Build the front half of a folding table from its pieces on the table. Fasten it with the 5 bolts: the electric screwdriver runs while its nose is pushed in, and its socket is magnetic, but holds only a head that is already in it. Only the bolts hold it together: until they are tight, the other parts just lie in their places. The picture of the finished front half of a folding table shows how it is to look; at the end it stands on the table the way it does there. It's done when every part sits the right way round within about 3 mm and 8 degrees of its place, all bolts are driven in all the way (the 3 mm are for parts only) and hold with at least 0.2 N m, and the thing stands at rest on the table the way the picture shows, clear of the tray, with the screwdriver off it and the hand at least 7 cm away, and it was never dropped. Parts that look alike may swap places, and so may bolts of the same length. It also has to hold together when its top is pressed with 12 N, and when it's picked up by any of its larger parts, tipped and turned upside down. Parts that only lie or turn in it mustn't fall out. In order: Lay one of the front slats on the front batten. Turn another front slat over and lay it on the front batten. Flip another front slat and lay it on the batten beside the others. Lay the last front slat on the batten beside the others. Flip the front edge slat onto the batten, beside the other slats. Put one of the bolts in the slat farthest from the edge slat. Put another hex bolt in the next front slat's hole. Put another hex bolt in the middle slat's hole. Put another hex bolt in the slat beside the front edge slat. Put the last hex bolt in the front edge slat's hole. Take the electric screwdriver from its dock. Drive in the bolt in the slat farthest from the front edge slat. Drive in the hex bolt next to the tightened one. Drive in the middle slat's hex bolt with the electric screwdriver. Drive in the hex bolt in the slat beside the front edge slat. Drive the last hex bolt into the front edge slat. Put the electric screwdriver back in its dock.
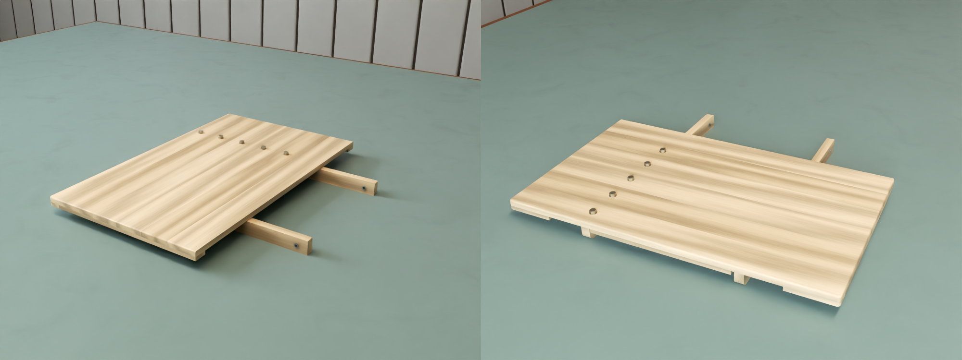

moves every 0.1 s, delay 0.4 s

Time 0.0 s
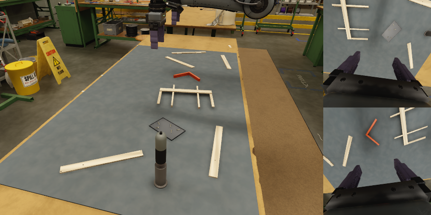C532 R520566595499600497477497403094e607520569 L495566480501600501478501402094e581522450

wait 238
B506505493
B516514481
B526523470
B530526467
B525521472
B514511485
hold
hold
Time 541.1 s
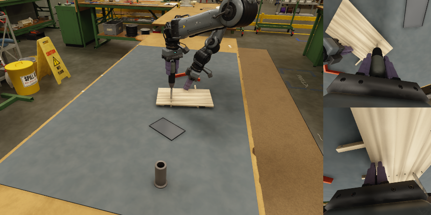C532 R536649538462592499496497400008e597527571 L513611508502600500416501447034e561527438

L500503499
hold
L500503499
hold
L500504500
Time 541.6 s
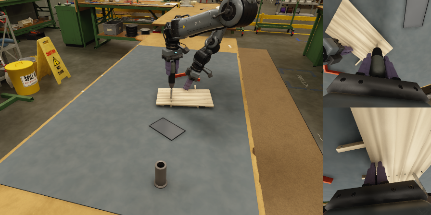C532 R536649538462592499496497400008e597527571 L513611508502600500416502446034e561527438

hold
hold
L500502499
hold
L500503499
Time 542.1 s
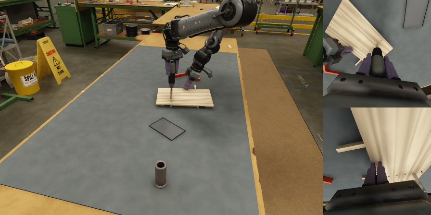C532 R536649538462592499496497400008e597527571 L513612508502600500416501446034e561527439

hold
hold
hold
hold
L500503499
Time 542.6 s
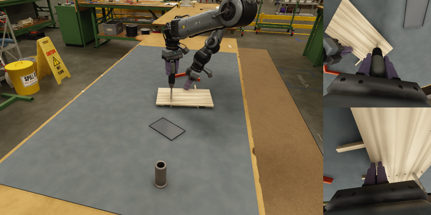C532 R536649538462592499496497400008e597527571 L513612508502600500416501446034e561527438

hold
L501504499
L500503499
hold
hold
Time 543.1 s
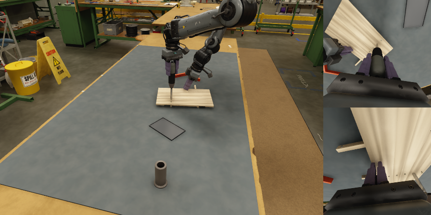C532 R536649538462592499496497400008e597527571 L513612508502600500416501446034e561527438

hold
L500503499
hold
hold
hold
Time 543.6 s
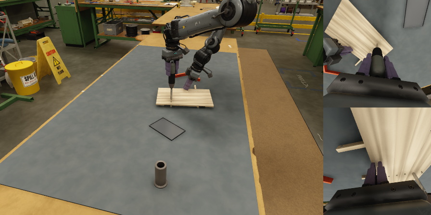C532 R536649538462592499496497400008e597527571 L513612508502600500416501447034e561527438

hold
L500503499
hold
L500503499
hold
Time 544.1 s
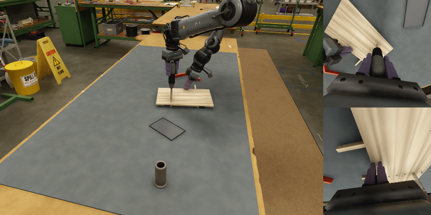C532 R536649538462592499496497400008e597527571 L513612508502600500415501447034e561527438

hold
hold
hold
L500503500
hold
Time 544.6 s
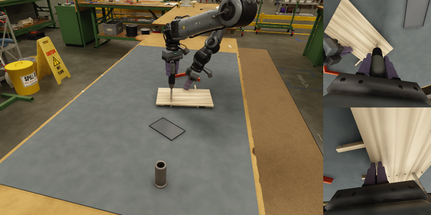C532 R536649538462592499496497400008e597527571 L513612508501600500415501447034e561527438

hold
hold
L500503499
hold
hold
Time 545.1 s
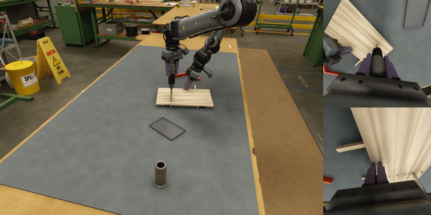C532 R536649538462592499496497400008e597527571 L513612508502600500416501446034e560527438

Le505501501
hold
L499501499
L498497500
L499493498
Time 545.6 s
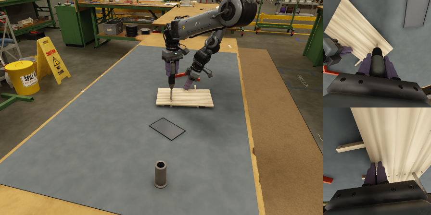C532 R536649538462592499496497400008e598527571 L513612508502600500416501447034e561528439

L498489494
L499488488
L501494481
L501502482
L500506490
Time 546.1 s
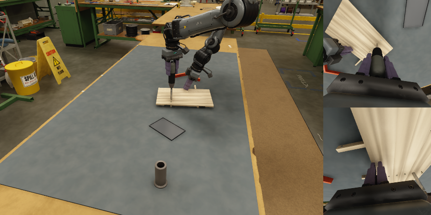C532 R536649538462592499496497400008e598527571 L513610507502600500416502446034e563528438

L500506497
L500505499
L500504500
hold
L501503499
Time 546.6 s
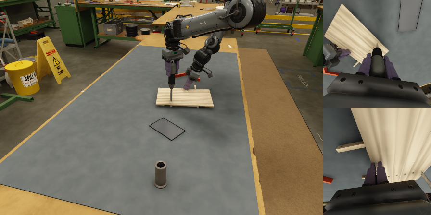C532 R536649538462592499496497400008e598527571 L513610500501600500415501447034e566527433

hold
hold
hold
hold
L500503500
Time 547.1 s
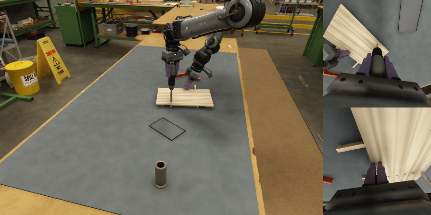C532 R536649538462592499496497400008e598527571 L513611500502600500415501447034e566527434

hold
hold
L501503499
hold
hold
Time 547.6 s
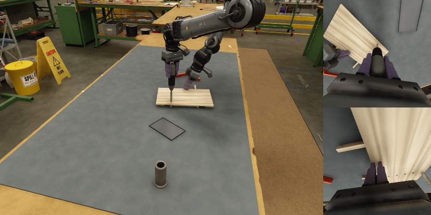C532 R536649538462592499496497400008e598527571 L513611500502600500415501447034e565527434

L500503499
hold
L501504500
hold
hold
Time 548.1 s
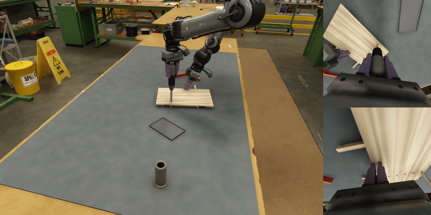C532 R536649538462592499496497400008e598527571 L513611500502600500415501447034e566527434

hold
hold
L500503499
hold
hold
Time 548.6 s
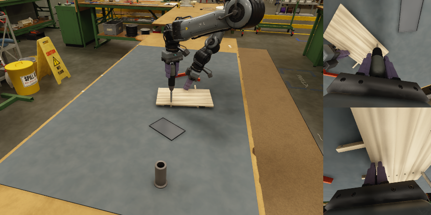C532 R536649538462592499496497400008e598527571 L513611500502600500416501446034e565527434

hold
hold
hold
L500503499
hold
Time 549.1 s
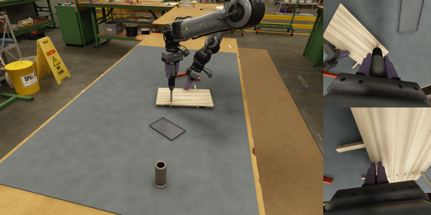C532 R536649538462592499496497400008e598527571 L513611500502600500415501447034e565527434

hold
hold
L501503499
hold
hold
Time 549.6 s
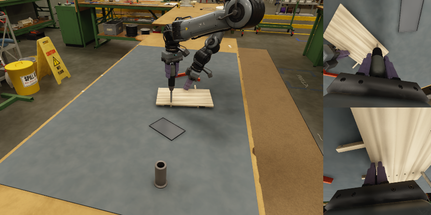C532 R536649538462592499496497400008e598527571 L513612500502600500416501446034e565527434

L501504500
hold
hold
L500502499
hold
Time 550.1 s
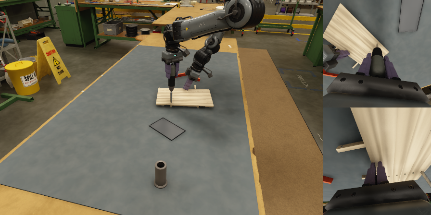C532 R536649538462592499496497400008e598527571 L513612500502600500416501446034e565527434

L501503499
hold
hold
L501503500
hold
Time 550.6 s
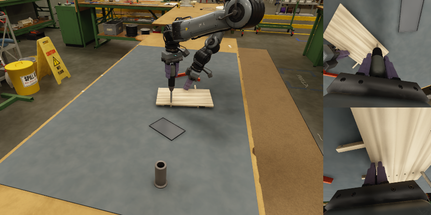C532 R536649538462592499496497400008e598527571 L513612500501600500416501446034e565527434

hold
L500504499
hold
hold
hold
